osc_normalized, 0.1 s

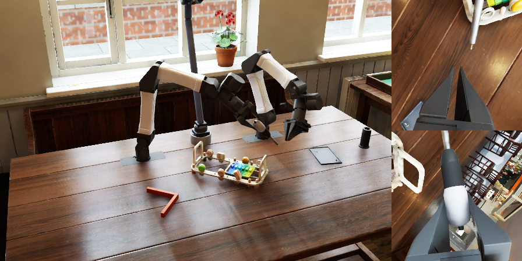R 347 118 217, 73 49 -48, -4 73 69, 34. L 319 275 120, 50 -43 -75, -86 -36 -37, 9. Camera 1708 -642 952, -84 30 -44, 34 94 -1

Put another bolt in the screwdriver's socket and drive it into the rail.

[0.027, -0.021, 0.036, -0.065, -0.026, 0.049, 0.36, 0.040, 0.072, 0.000, 0.120, -0.008, -0.118, 0.75]
